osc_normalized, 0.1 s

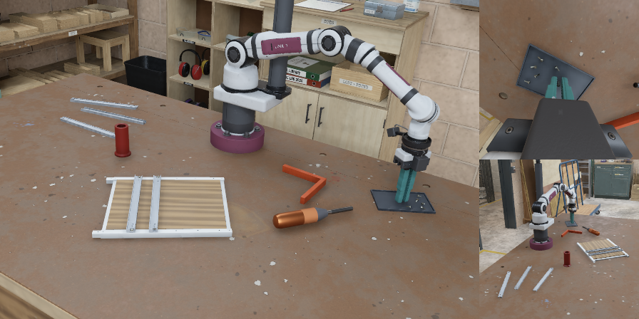R 53 540 22, 0 -1 -100, 79 -61 0, 9. Camera 1260 739 690, -77 -44 -46, -52 85 6

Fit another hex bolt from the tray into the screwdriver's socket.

[0.001, -0.001, -0.010, 0.000, 0.000, 0.000, 0.77]
